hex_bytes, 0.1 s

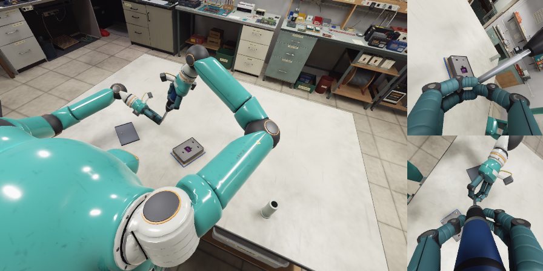R -89 468 589, -39 90 19, -12 -26 96, 27, tips 0 -23 145, 12 21 146, -12 21 146. L -147 609 611, 84 42 -35, 7 -72 -69, 0, tips 0 5 128, 12 -4 130, -12 -3 130. Base. Camera 1530, 6 74 66, 100 -8 0

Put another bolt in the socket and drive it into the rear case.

8027FE7F080280C7F8E76800800800800800800800800800800800800800800800FFF800800800800800800800800800800800800
